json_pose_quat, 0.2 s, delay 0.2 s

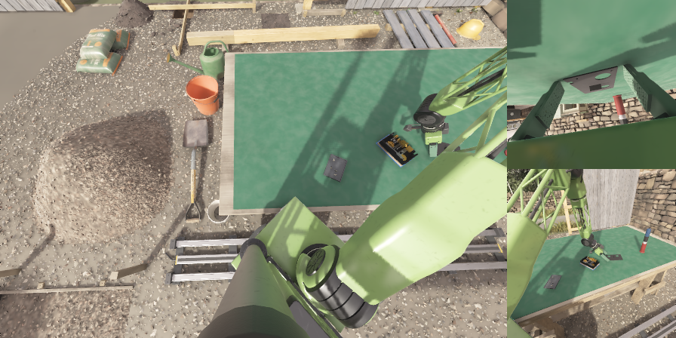R 856 -63 16, 32 -59 -74, 88 48 0, 99. Base. Camera -21 235 713, 25 26 -93, 72 -69 0
{"arm": {"position": [0.856, -0.063, 0.016], "rotation": [0.310, 0.478, 0.801, -0.185], "gripper": 0.099}, "base": [0.000, 0.000, 0.000]}

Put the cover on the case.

{"arm": {"position": [0.855, -0.064, 0.031], "rotation": [0.306, 0.495, 0.793, -0.182], "gripper": 0.086}}
